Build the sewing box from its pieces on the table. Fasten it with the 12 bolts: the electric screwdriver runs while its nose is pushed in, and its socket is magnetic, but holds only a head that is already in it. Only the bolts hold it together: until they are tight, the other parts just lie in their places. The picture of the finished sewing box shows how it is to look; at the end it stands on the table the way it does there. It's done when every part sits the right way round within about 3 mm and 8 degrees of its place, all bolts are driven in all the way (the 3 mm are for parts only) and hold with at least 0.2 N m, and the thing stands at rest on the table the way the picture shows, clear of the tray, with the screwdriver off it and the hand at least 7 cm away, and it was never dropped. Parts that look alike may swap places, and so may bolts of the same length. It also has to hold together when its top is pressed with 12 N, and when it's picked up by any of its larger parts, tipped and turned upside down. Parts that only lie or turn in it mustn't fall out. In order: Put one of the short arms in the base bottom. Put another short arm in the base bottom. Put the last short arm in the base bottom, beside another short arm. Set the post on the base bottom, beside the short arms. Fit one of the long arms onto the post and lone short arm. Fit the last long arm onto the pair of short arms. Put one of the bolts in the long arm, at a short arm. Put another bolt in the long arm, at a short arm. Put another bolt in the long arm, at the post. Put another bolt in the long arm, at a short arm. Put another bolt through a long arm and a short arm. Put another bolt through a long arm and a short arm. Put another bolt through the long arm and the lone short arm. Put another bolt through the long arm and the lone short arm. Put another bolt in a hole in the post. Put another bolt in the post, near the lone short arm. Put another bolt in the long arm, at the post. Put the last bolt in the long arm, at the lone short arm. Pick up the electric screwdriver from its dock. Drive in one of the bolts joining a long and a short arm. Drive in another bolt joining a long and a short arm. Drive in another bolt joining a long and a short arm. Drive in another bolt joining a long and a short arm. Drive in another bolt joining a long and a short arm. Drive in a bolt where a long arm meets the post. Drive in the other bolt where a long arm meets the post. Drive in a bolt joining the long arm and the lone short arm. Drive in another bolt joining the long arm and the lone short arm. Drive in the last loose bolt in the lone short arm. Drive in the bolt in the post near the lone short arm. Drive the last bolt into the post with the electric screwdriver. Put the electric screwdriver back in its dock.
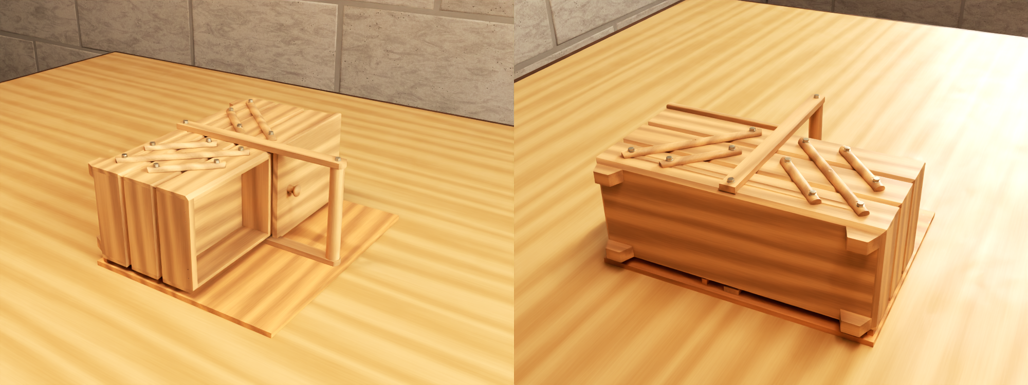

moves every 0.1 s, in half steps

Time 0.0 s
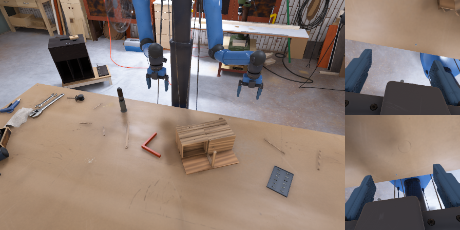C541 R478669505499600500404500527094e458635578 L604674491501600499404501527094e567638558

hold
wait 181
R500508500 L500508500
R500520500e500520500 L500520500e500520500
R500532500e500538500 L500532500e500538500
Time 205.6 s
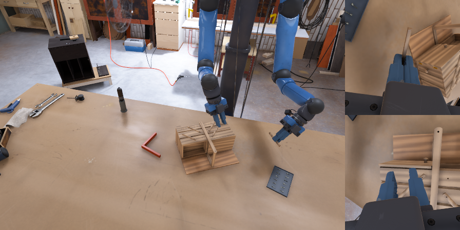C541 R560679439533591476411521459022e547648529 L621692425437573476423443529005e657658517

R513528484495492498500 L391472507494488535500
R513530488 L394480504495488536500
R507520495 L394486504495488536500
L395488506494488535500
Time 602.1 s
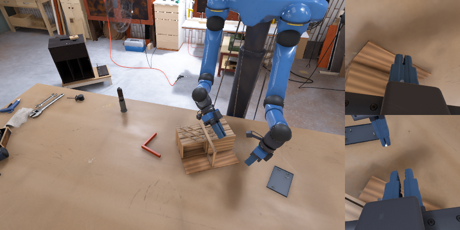C541 R559683421547558433433475430010e551674535 L585704402463593506435479427002e633672471

R503494432480482499500 L404460519513506533500
R503510449487488499500 L408462518515504533500
R503522469 L410462517515504531500
R502520484 L425468513510504526500
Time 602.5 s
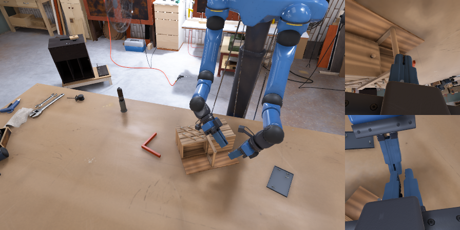C541 R559686411553553433438470427010e549665526 L565696405443580517438472427002e628667468

L447476508507502519500
L470486506504502511500
L488492503
L498498501
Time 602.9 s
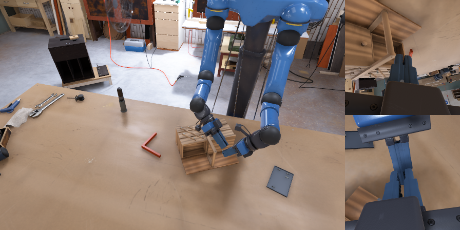C541 R560686410553553433438470428010e549665526 L559694406438576520439469427002e626665466

hold
hold
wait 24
R501502497
R500508494
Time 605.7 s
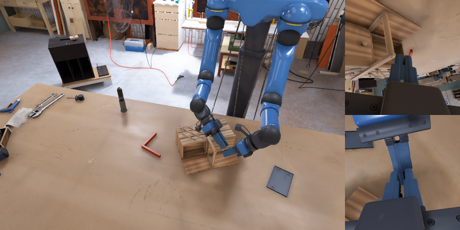C541 R560687410553553433438470428010e549665526 L559694406438576520439469427002e626665466

R499512492
R499512492
R500508496
hold
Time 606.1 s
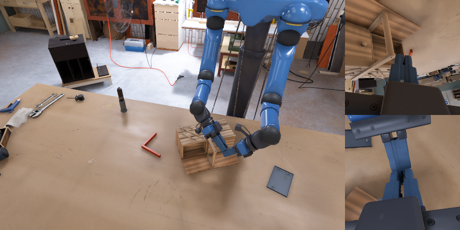C541 R560689408553553433438470428010e549663525 L559694406438576520439469427002e626665466

R500500500
R500500500498500501490
hold
hold
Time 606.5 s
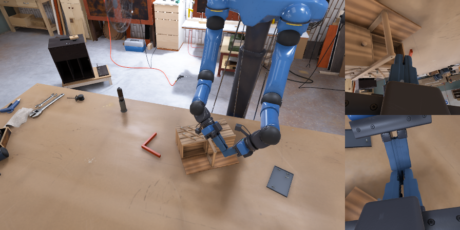C541 R559689408552552433438469428007e549664525 L559694406438576520439469427002e626665466

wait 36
L500500500500500500515
L500500500500500500508
hold
hold
